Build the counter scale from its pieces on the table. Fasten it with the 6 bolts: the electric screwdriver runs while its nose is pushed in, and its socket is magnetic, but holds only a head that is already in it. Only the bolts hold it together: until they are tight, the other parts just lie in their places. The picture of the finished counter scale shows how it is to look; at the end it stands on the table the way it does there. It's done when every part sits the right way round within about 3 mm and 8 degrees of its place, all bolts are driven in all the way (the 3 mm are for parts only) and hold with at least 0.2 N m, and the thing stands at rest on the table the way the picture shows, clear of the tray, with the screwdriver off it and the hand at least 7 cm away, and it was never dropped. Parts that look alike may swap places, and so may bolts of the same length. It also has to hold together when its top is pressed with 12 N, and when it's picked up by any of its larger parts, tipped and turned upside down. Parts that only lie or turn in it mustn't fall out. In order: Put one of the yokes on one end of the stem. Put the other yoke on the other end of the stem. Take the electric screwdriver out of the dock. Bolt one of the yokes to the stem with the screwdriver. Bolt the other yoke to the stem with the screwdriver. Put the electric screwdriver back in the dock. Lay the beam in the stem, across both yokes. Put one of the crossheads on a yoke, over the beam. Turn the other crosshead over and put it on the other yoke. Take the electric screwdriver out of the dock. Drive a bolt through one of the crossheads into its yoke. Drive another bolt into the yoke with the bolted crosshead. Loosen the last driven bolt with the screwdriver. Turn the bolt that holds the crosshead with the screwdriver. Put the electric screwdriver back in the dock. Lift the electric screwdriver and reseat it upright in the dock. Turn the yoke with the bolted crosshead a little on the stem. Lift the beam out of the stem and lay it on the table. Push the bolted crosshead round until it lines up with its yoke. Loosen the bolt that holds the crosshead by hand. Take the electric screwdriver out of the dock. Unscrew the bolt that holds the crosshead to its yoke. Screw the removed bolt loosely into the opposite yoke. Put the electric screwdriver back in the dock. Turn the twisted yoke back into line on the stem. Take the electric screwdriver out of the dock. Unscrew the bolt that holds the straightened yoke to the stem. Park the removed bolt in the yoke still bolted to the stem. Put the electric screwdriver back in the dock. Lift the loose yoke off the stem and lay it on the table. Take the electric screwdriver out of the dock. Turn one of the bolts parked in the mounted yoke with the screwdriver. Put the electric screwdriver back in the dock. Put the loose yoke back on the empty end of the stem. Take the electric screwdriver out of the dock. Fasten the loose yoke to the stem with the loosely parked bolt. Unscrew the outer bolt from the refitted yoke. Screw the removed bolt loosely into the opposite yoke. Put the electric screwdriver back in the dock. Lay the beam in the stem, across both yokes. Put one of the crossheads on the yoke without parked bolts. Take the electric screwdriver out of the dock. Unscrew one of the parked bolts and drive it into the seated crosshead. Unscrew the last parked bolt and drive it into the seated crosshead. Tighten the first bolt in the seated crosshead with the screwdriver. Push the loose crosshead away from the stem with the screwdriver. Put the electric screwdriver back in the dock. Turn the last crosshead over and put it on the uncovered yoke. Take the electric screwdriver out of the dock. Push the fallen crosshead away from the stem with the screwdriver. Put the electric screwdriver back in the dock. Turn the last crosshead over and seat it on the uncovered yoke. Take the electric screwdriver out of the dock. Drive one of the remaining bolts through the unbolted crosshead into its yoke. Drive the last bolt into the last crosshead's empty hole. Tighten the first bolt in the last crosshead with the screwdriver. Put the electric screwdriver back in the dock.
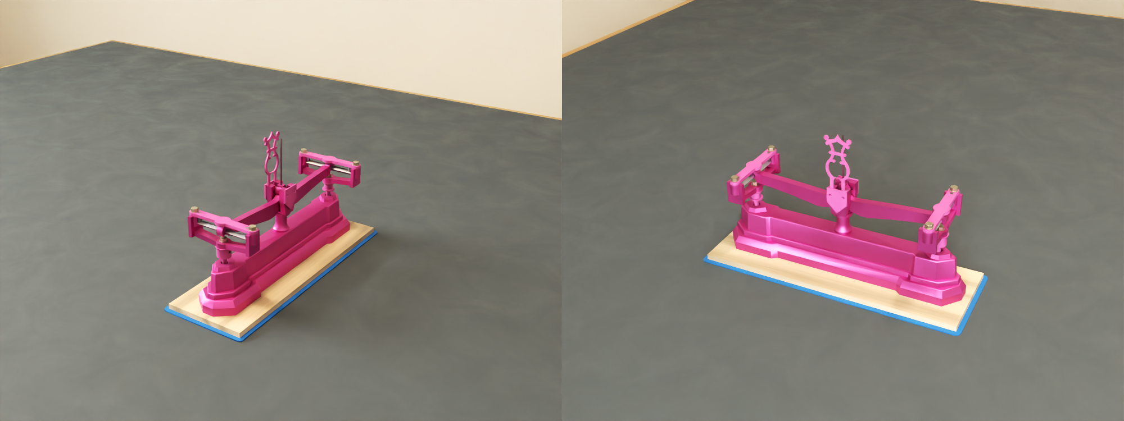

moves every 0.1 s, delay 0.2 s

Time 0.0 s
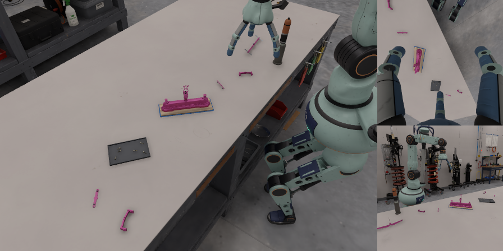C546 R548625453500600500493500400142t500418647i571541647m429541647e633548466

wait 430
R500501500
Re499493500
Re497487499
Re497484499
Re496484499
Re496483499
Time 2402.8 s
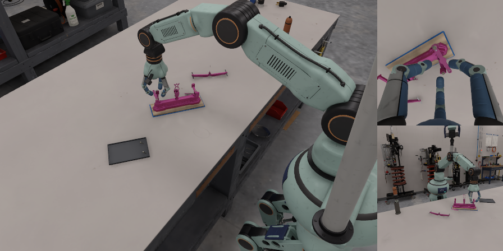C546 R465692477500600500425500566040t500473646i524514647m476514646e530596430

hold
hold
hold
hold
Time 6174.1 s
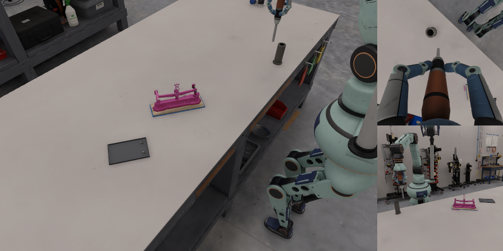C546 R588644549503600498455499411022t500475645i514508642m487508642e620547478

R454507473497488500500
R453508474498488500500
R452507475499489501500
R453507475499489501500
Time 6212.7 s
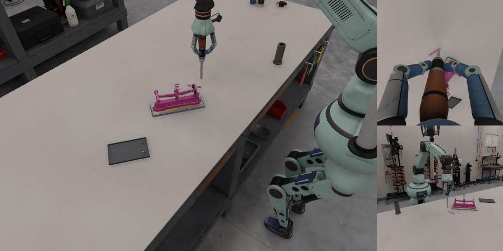C546 R515665514501600498518497402022t500474646i514507642m486507642e584568476

R543484524500509499500
R544485524500510499500
R545485524500510498500
R545485524500510498500
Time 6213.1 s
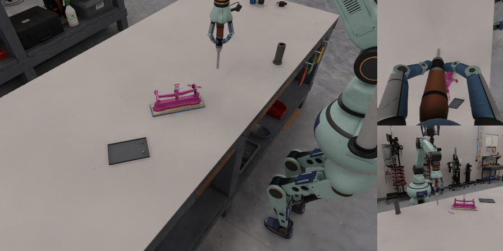C546 R531659523502600497506497400022t500474646i514507642m486507642e592561477

R544485523500510499500
R543486521501510499500
R544488520501511499500
R544488520501511499500
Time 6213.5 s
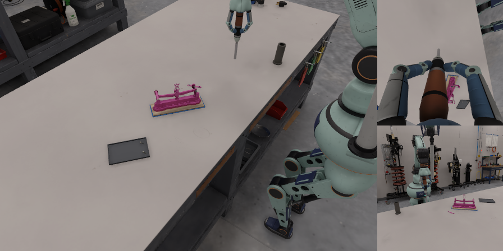C546 R551653533503600496490497401022t500474646i514507642m486507642e603555478

R545488520501511499500t500531482
R545489521502512499500
R545490521502512499500t500530483
R546491521502512499500
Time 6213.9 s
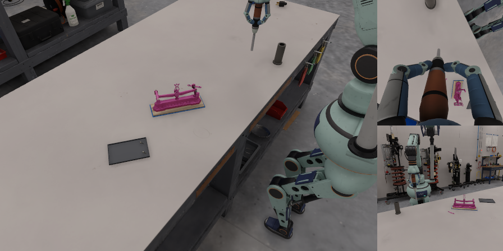C546 R573647544503600498471499404022t500474646i514507642m486507642e614549478

R546492520501512499500
R545493520501512499500t500531482
R543495520502512500500
R538497518502511500500
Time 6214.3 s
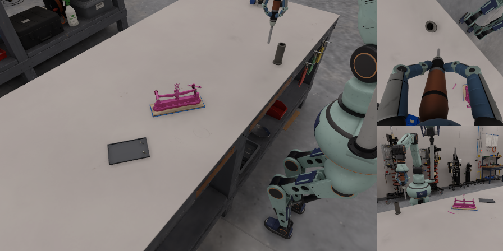C546 R593644553503600499454500411022t500474646i514507642m486507642e621548479

R530499514501509500500t500530483
R520500510500506500500
R512501506500503499500
R505500502500502499500t500531482
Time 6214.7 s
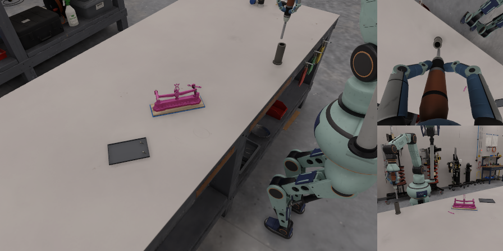C546 R606644559502600500442501418022t500474646i514507642m486507642e624547481

hold
hold
Rt500530483
Ri482482485
Rt500531482
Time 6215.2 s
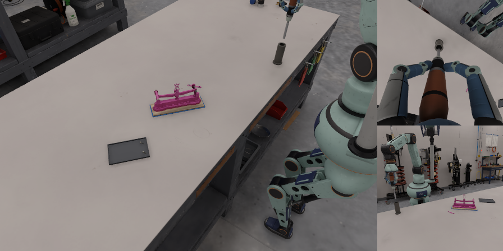C546 R608644560502600500440501420022t500474646i514507642m486507642e625548482

hold
hold
Rt500530483
hold
Rt500531482
hold
hold
Rt500530483
hold
Rt500531482
hold
hold
Rt500530483
hold
Rt500531482
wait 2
R500501500t500530483
R500503500
R500505499t500531482
R500505499
R500505500
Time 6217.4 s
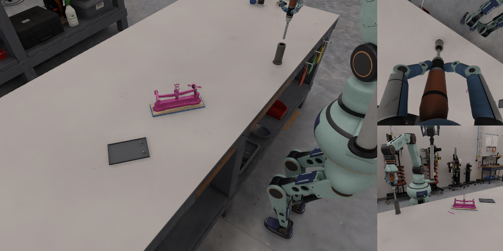C546 R608645560502600500440501420022t500474646i514507642m486507642e625548482

R500505500t500530483m519481484
R500504500
R500504500t500531482
R500505500
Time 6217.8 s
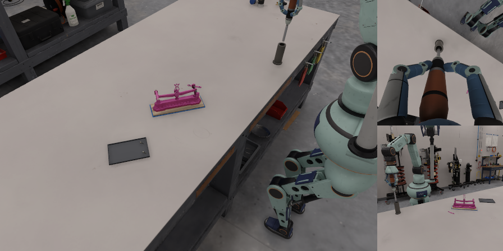C546 R608648560502600500440501420022t500474646i514507642m486507642e625549483

R500505500
R500504499
R500504499
R500505500
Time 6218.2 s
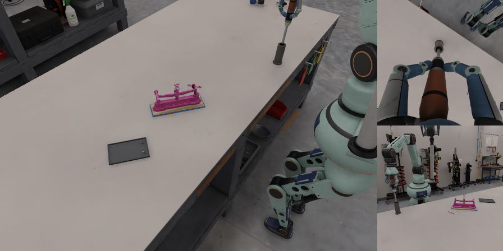C546 R608650560502600500440501420022t500475646i514507642m486507642e624549484

R500505501
R500504500
R500504500
R500504500
